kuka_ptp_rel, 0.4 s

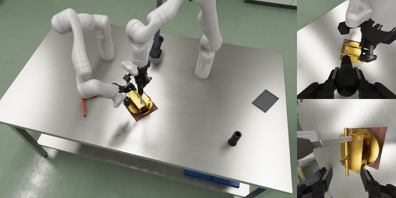R joints 3 52 -29 75 -13 79 29, 436 -42 159, -55 37 -75, 56 -50 -66, 60. L joints 36 25 -3 75 1 79 -10, 451 27 303, 1 -1 -100, -48 -88 1, 34. Camera 1139 257 1235, -54 -15 -83, -25 97 -1

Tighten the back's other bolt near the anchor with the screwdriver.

L: PTP_REL {A1 -1.10, A2 -6.56, A3 -0.60, A4 9.24, A5 -0.24, A6 -2.03, A7 1.67}
L: GRIP(24.1)
